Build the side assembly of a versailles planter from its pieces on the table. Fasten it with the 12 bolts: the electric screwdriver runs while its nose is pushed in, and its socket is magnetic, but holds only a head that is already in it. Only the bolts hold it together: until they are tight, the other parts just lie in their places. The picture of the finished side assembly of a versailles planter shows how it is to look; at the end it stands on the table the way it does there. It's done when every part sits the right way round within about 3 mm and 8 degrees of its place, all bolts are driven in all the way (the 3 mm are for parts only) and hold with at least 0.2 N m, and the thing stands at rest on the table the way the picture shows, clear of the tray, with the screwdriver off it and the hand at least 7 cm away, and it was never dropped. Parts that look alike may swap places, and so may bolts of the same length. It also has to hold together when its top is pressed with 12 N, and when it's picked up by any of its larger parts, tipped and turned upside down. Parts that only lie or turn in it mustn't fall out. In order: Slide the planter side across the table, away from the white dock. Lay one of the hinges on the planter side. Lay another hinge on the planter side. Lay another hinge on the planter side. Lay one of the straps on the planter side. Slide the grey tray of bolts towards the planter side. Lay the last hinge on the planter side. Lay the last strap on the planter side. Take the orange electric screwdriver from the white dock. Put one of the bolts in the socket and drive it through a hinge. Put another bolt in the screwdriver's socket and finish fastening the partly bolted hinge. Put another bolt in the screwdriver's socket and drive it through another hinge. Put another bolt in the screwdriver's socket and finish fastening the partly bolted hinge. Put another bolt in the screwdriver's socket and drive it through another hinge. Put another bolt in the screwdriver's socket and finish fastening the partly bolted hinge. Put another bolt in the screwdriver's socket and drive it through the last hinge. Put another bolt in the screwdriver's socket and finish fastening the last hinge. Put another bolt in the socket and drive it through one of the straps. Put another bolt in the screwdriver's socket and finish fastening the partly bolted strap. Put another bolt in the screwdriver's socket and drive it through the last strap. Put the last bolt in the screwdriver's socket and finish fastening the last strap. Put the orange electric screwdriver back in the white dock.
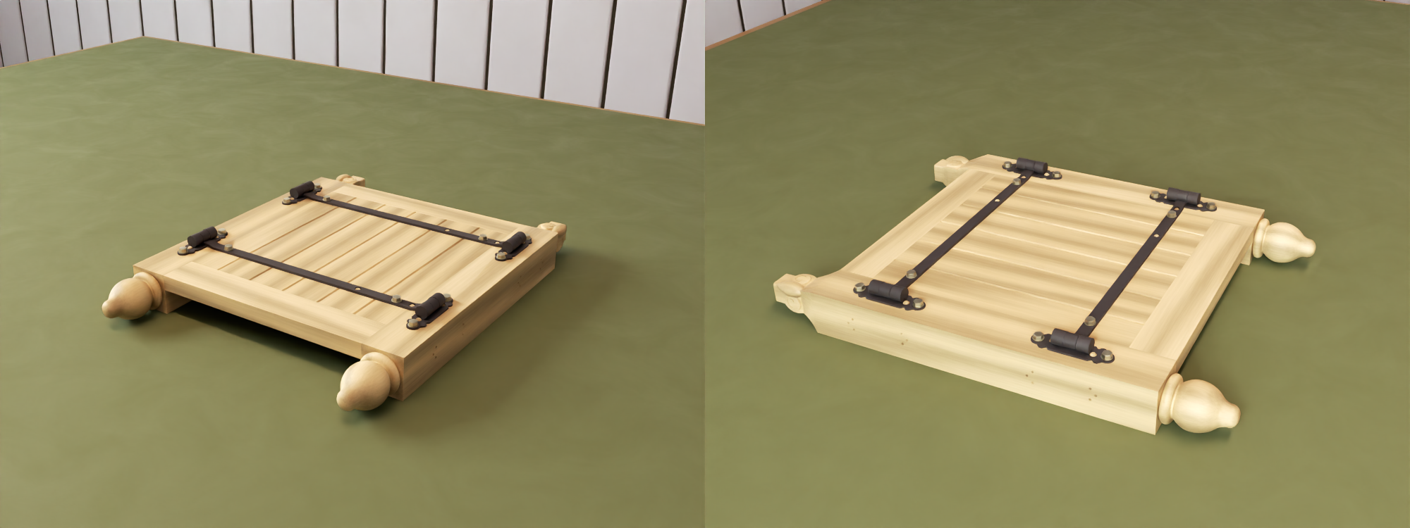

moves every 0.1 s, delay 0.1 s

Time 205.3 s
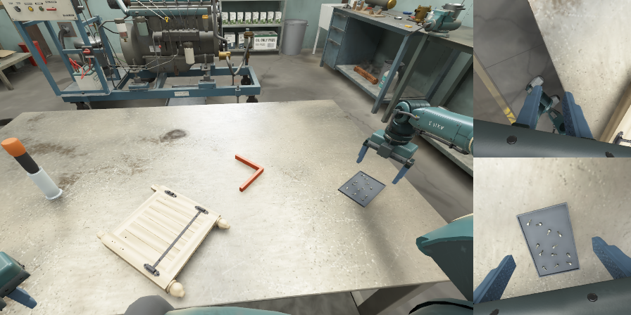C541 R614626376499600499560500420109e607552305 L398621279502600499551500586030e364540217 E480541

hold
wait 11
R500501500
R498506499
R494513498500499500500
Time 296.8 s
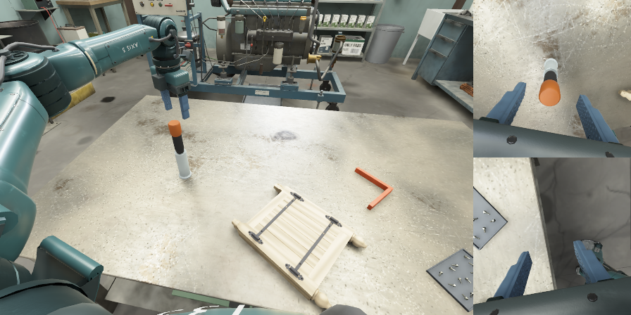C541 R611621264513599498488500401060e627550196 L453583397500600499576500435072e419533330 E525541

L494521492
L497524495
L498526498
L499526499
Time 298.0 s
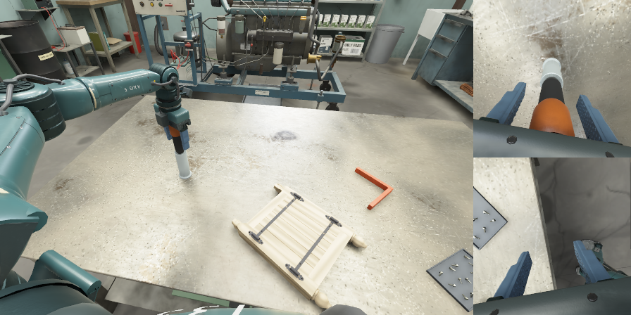C541 R611621264513599498488500401060e627550196 L450608393500600499576499435072e414543329 E525541

L500500500500500500460
L500500500500500500460
L500500500500500500460
L500500500500500500460
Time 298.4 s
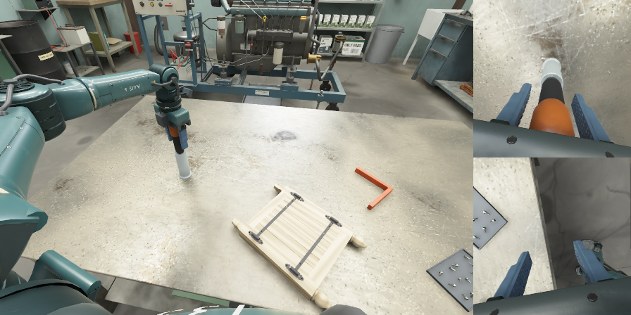C541 R611621264513599498488500401060e627550196 L450608393500600499576499435053e414543329 E525541

L500500500500500500460
L500500500500500500490
L500500500500500500490
L500500500500500500490
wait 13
L500497500
L500491500
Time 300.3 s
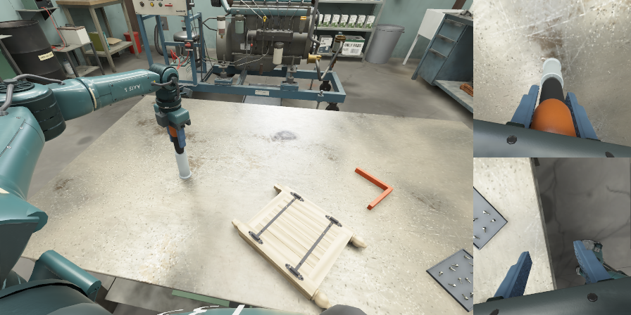C541 R611621264513599498488500401060e627550196 L450608394500600499576500435037e414543329 E525541

L500483500
L500477500
L500474500e499487500
L500471500
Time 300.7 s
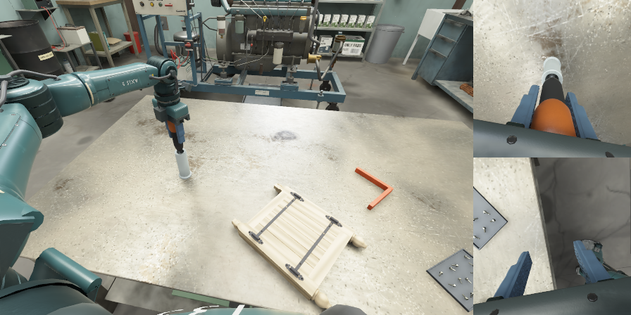C541 R611621264513599498488500401060e627550196 L450602393500600499576500435037e414541328 E525541

L501468500
L501464499
L501460500
L500461500
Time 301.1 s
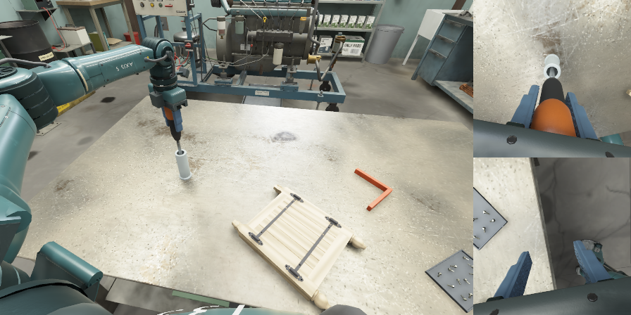C541 R611623263513599498488500401060e627551196 L450591393500600499576500435037e413537328 E525541

L500466500
L501475499
L501484500
L500492500
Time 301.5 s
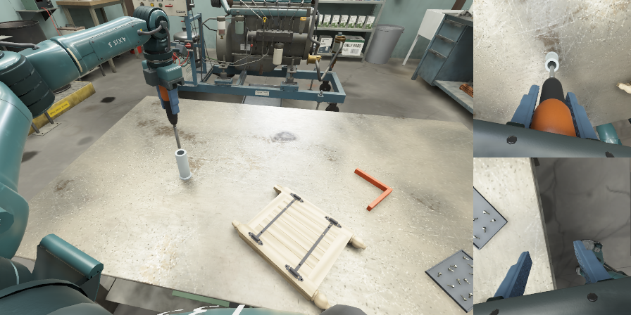C541 R611623264513599498488500401060e627551196 L450577393500600499576500435037e414532328 E525541

hold
hold
hold
hold
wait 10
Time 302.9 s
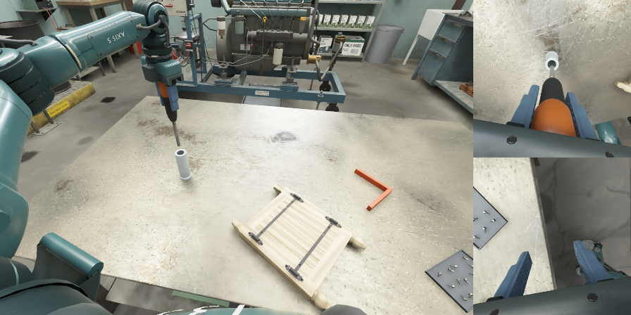C541 R611623264513599498488500401060e627551196 L450575393500600499576500435037e415531328 E525541

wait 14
B500499502
B501494507
B502487516
B503479524
B504473531
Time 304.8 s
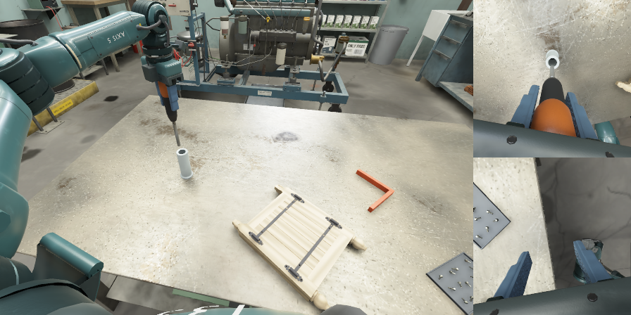C541 R611622263513599498488500401060e628551196 L450575393500600499576499435037e415531328 E525541

B505469536
B505467540
B505467540
B505468538
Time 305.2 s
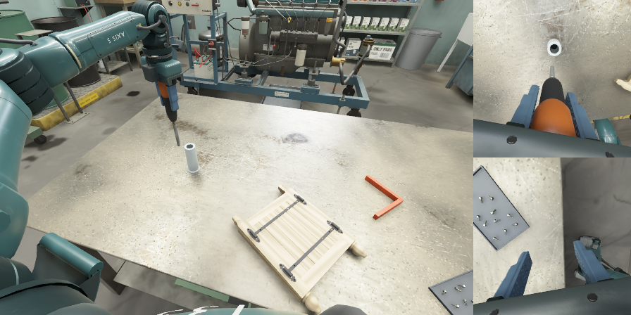C541 R611623264513599498488500401060e627551196 L450575393500600499576500435037e415531328 E525541

B505471535
B504476530
B503482522
B502489514
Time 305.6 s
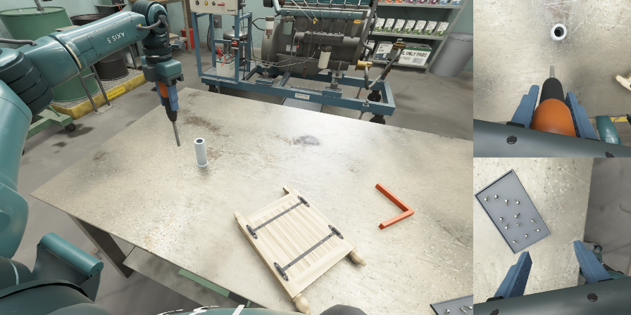C541 R611623264512599498488500401060e627551196 L450575393500600499576500435037e414531328 E525541

hold
hold
hold
hold
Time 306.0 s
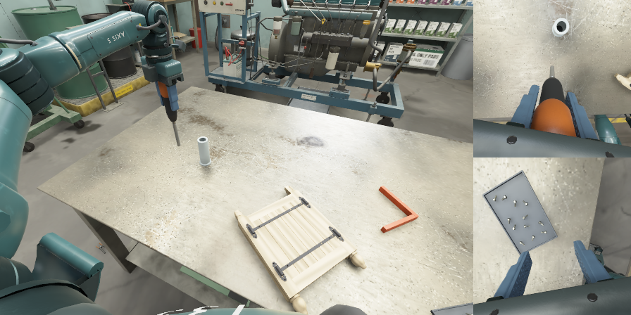C541 R611623264512599498488500401060e627551196 L450575393500600499576500435037e415531328 E525541

hold
hold
hold
hold
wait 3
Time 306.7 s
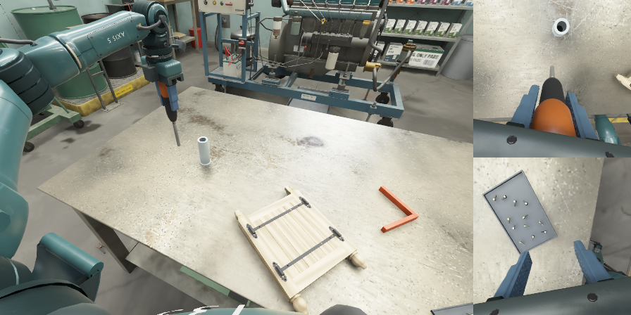C541 R611623264513599498488500401060e627551196 L450575393500600499576500435037e415531328 E525541

hold
E493500
E471500
E440500
E416500
E412500
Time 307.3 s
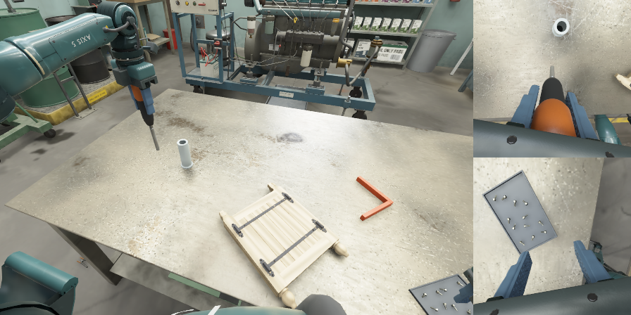C541 R605623280513599500502500400060e631551215 L427575385500600499584500446037e401531315 E517541

E431500
hold
hold
hold
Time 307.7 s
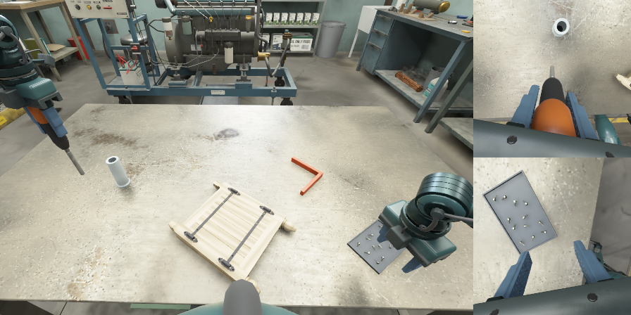C541 R587623307512599503530500405060e630551253 L387575359500600499596500472037e381531285 E501541

hold
hold
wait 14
R501500502500499500508
R505500508500496500500
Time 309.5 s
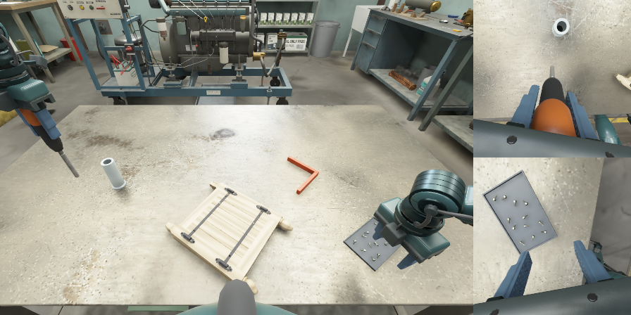C541 R586623308512599504531500405062e629551254 L386575358500600499596500473037e381531284 E500541

R510499516501493499521
R517498526501489499500
R521499533501486499523
R521504533501486499500
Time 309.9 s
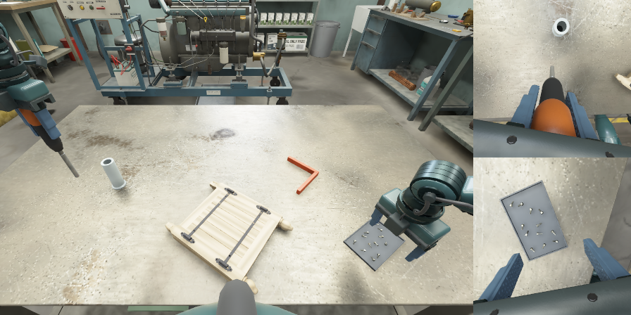C541 R592622317513599506543500410091e629551256 L386575358500600499596500473037e381531284 E500541

R518508528501489498500
R512510520501494499500
R507509511
R503506504
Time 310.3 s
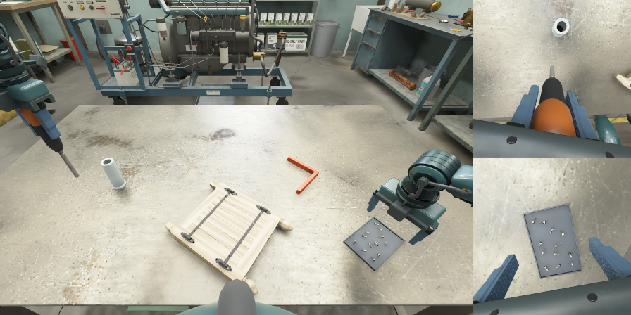C541 R598626327513599509555500416100e627553260 L386575358500600499596500473037e381531284 E500541

hold
hold
hold
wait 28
Re499508498
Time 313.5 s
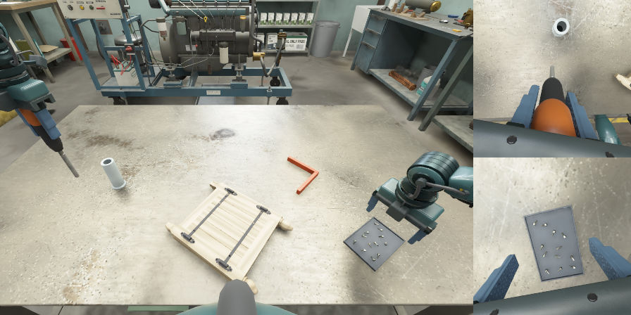C541 R599626328513599509554500416100e627554260 L386575358500600499596500473037e381531284 E500541

Re498514496
Re498515496
Re498514496
Re497516496
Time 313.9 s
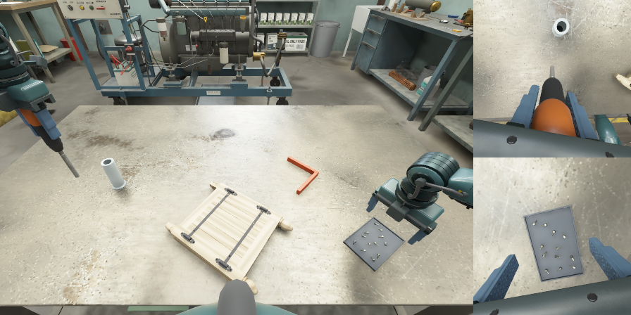C541 R599627328513599509554500416100e626558259 L386575358500600499596500473037e381531284 E500541

Re496516496
Re496517496
Re495518496
Re494519496
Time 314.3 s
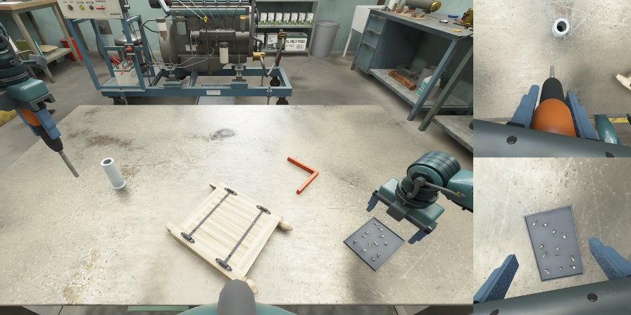C541 R599626328513599509554500416100e625565257 L386575358500600499596500473037e381531284 E500541

Re494515497
hold
hold
hold
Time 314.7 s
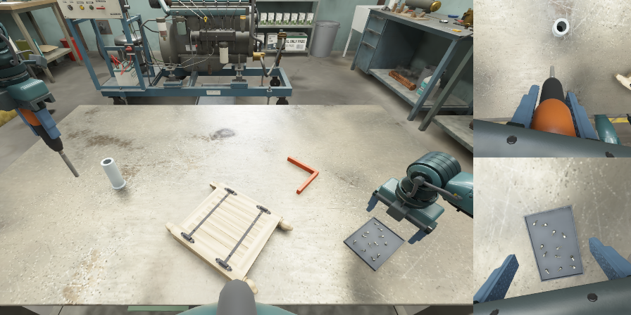C541 R599626328513599509555500416100e623571256 L386575358500600499596500473037e381531284 E500541

hold
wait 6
R500500500500498500492
R499502498499494500500
R497504497497488500476
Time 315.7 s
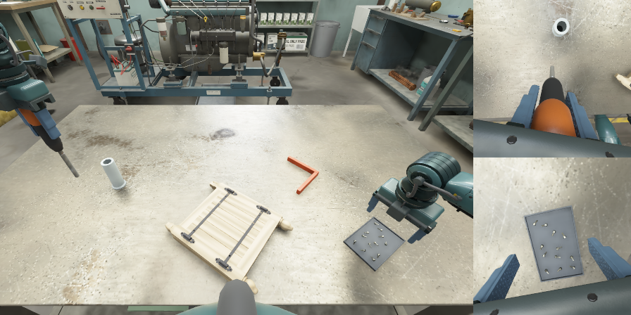C541 R599626328513599509556500417093e623570256 L386575358500600499596500473037e381531284 E500541

R495506495495480501500
R493507493494472502461
R491509491494463503500
R490511489493458504460
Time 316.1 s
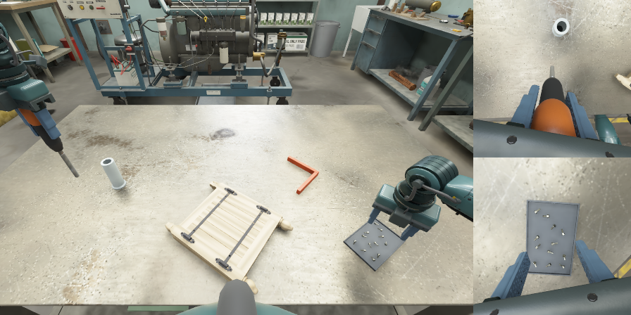C541 R597629326509599505581496441061e623570255 L386575358500600499596500473037e381531284 E500541

R490512489494457504460
R491514490495460504462
R493519493497471503500
R496523496498484502500
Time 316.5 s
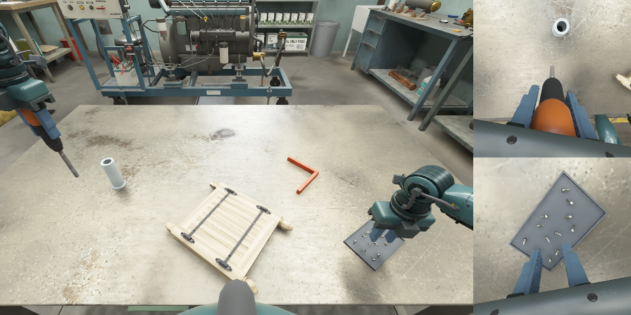C541 R593635322502600500600498497025e624569255 L386575358500600499596500473037e381531284 E500541

R498521498499493501500
R500515500
R501507500
R500502500
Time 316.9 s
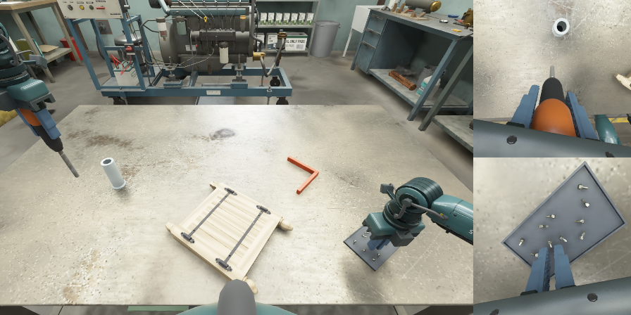C541 R593643321500600499600500507009e623572255 L386575358500600499596500473037e381531284 E500541

hold
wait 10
R500500500500499500500
R500501500500497500500
R500503500500494501500
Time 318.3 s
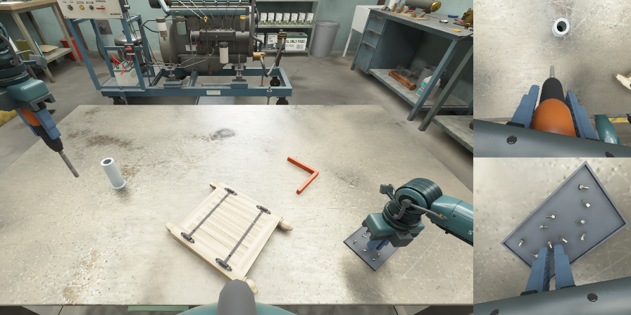C541 R593643321500600499600500508009e623572255 L386575358500600499596500473037e381531284 E500541

R500505500500492501500
R501505499500493500500
R500504499500495500500
R500504499
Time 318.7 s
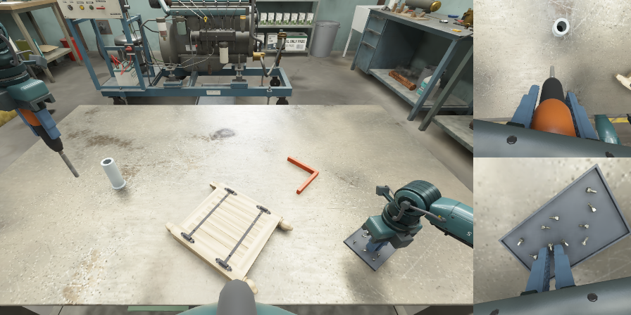C541 R593645321500600499598500517009e622572255 L386575358500600499596500473037e381531284 E500541

R500504500
hold
hold
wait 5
R500500500
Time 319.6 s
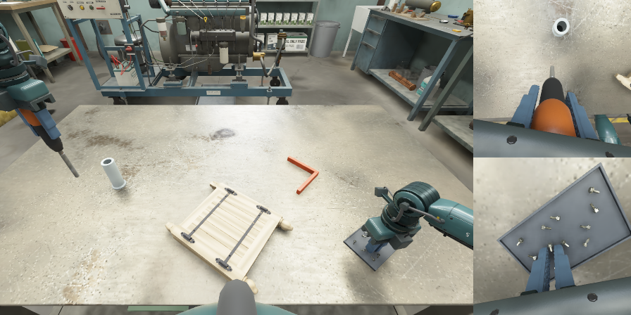C541 R593645321500600499598500519009e622573255 L386575358500600499596500473037e381531284 E500541

R500500500500500500503
R500500500500500500503
R501500501500500500496
R501500502
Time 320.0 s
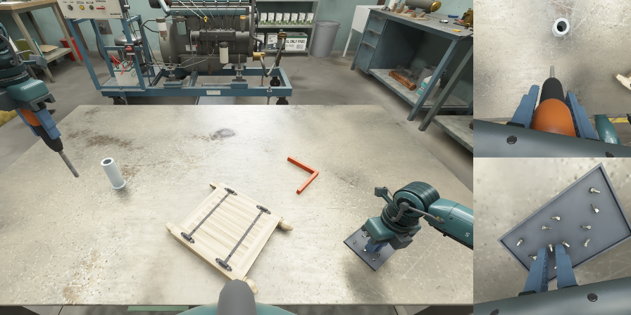C541 R593645321500600499598500519012e622573255 L386575358500600499596500473037e381531284 E500541

hold
hold
R500500501501500500495
hold
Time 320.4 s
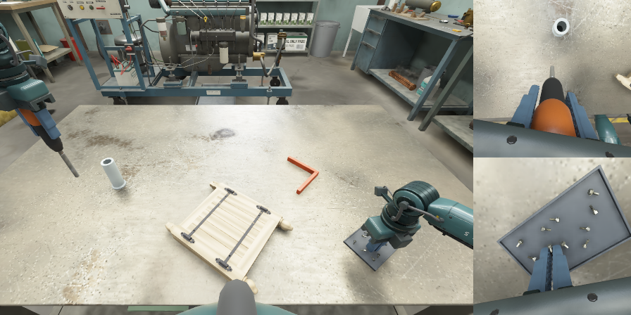C541 R593645322500600499598500519003e622573255 L386575358500600499596500473037e381531284 E500541

hold
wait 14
L501499500
R497494499 L507499498500504500500
R494487498 L516500495500508500500
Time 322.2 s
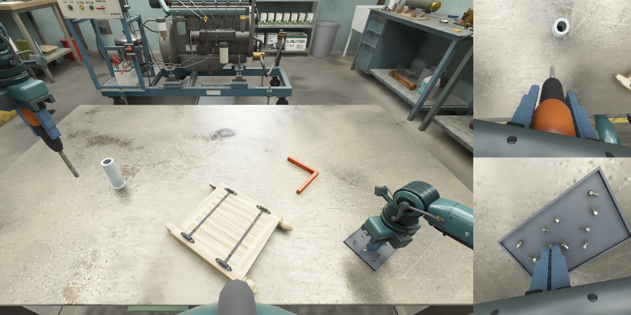C541 R593645322500600500598500519002e622573255 L386575358500600499596500473037e381531284 E500541

R489478498 L528500492500514500500
R484472498500498502500 L538501490500519500500
R477471498501494507500 L544501489500522500500
R470476498503488513500 L546502488499523499500
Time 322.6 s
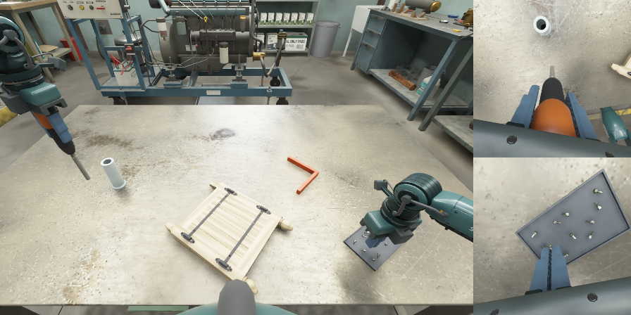C541 R589639321500600500598500519002e623571256 L394575356500600499591500458037e380532283 E500541

R463485497507480521500 L547501487499524499500
R457493497511474528500 L548502487500524500500
R454496496516472531500 L548502487500524500500
R454496497520472532500 L548502487500524499500e510497511
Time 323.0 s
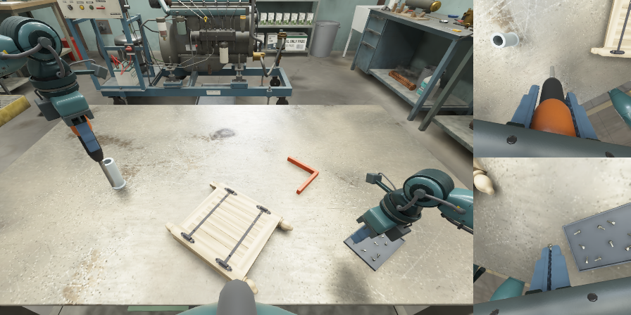C541 R573630320470595505585524546002e625568252 L416577350499600499568500427037e381533285 E500541

R455495497523474531500 L547501488500524499500
R456494496526477530500 L547501488500524500500
R458493496528480529500e485532483 L548501488500524500500
R461494496529484528500 L548501487500524500500
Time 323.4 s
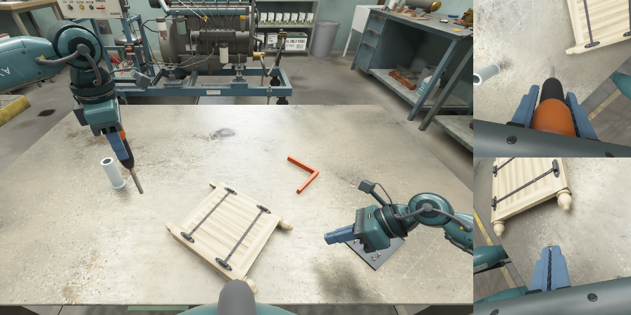C541 R555628320433574512551533579002e624573246 L434577345500600499542500409037e386531290 E500541

R466495497527488524500 L547501487499524499500
R473495497523492519500 L546502488499524499500
R481496498517494513500 L547502488500523500500
R487497498511497509500 L548502488500524500500
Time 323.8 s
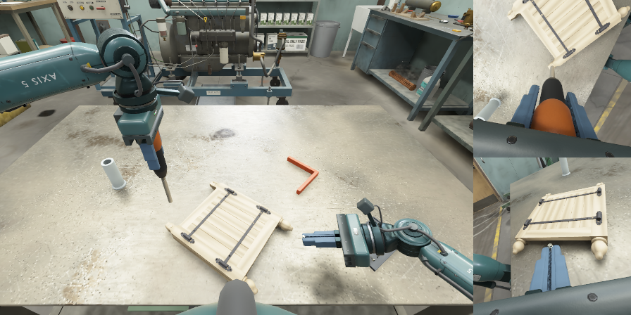C541 R538626319408534518522508597002e614589240 L457579339499600499503499400037e395532298 E500541

R494498499506498504500 L548501488500524500500
L547501487500524499500
R500500500500500500500 L548501487500524499500
L548501488500524500500
